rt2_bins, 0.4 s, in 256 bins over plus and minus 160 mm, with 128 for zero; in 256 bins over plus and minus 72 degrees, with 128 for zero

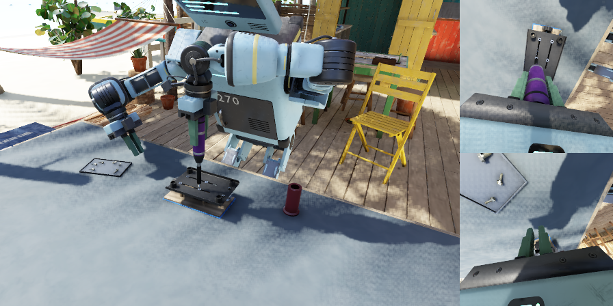R 445 -216 76, -3 51 -86, -99 12 11, 11. L 498 68 219, 0 -1 -100, -100 0 0, 33. Base. Camera 1107 476 566, -78 -40 -47, -47 88 4

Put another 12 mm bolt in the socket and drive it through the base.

0 130 111 125 110 107 182 230 128 128 128 128 128 128 254 128 128 128
